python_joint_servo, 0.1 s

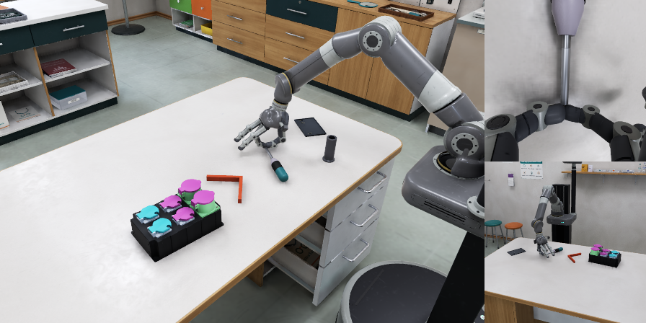R joints -5 49 -2 84 11 46 -83, 731 99 20, 15 23 -96, 52 81 28, 0, tips 0 -11 158, 30 112 167, 0 6 160, -30 113 166. Torso joints 681. Base. Camera -129 1197 915, 55 -61 -57, -74 -67 1
arm.servo_j([-0.081, 0.861, -0.039, 1.470, 0.201, 0.797, -1.453])
arm.gripper.move(0.000)
arm.move_thumb(0.000, -0.011, 0.158)
arm.move_index(0.030, 0.112, 0.167)
arm.move_middle(0.000, 0.006, 0.160)
arm.move_ring(-0.030, 0.113, 0.166)
torso.move(0.681)
base.move(0.000, 0.000, 0.000)

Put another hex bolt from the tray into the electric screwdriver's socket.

arm.servo_j([-0.076, 0.868, -0.039, 1.459, 0.197, 0.804, -1.456])
arm.move_thumb(0.000, -0.009, 0.156)
arm.move_index(0.030, 0.112, 0.166)
arm.move_middle(0.000, 0.005, 0.160)
arm.move_ring(-0.030, 0.112, 0.166)
